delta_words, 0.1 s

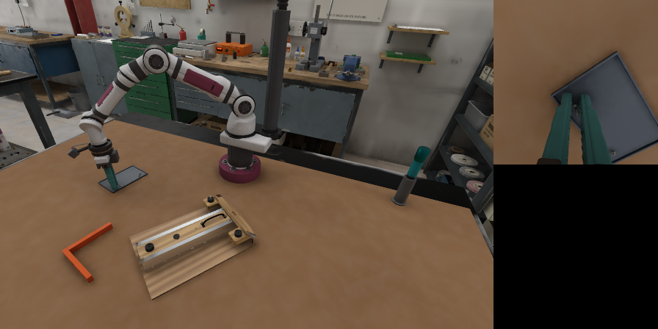R -458 583 721, 3 100 1, -27 0 96, 10. Camera 599, 2 55 83, 100 -4 0

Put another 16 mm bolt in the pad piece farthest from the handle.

R right 0 close 3
